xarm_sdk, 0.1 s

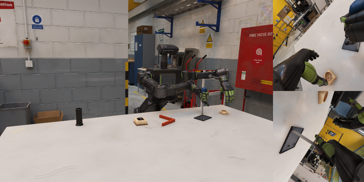R 513 66 131, 76 -60 -26, 58 80 -14, 0, tips 66 96 79, 21 37 83, 6 30 71, -10 28 67, -27 40 74. L 501 276 120, 0 1 -100, -97 26 0, 85, tips 15 3 125, 21 -97 125, 4 -97 125, -12 -98 122, -28 -97 106. Base. Camera 1661 -869 468, -92 34 -19, 34 94 1
right.set_servo_cartesian([513.0, 65.9, 130.9, -152.0, 73.0, 171.0])
right.set_gripper_position(0)
right.move_thumb(65.5, 96.2, 79.1)
right.move_index(21.1, 36.9, 82.6)
right.move_middle(5.6, 29.7, 71.1)
right.move_ring(-10.5, 28.1, 67.4)
right.move_little(-27.4, 39.8, 74.0)
left.set_servo_cartesian([500.9, 276.1, 119.8, -179.9, 0.4, -105.1])
left.set_gripper_position(755)
left.move_thumb(14.5, 3.1, 124.6)
left.move_index(21.1, -97.1, 125.3)
left.move_middle(4.0, -97.3, 125.1)
left.move_ring(-12.1, -97.8, 121.7)
left.move_little(-27.6, -96.6, 106.3)
base.move(0.0, 0.0, 0.0)

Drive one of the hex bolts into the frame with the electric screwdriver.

right.set_servo_cartesian([513.3, 64.7, 135.5, -153.5, 72.1, 169.6])
right.move_thumb(64.7, 96.0, 80.0)
right.move_index(21.1, 35.9, 77.5)
right.move_middle(5.6, 30.9, 64.8)
right.move_ring(-11.2, 30.0, 62.8)
right.move_little(-27.4, 40.0, 71.5)
left.set_servo_cartesian([500.8, 276.0, 120.1, -179.9, 0.4, -105.1])
left.set_gripper_position(758)
left.move_thumb(14.6, 3.3, 124.6)
left.move_index(21.0, -97.3, 125.2)
left.move_middle(4.1, -97.4, 125.1)
left.move_ring(-12.1, -98.0, 121.7)
left.move_little(-28.1, -98.3, 106.0)
base.move(-0.1, 0.1, 0.0)
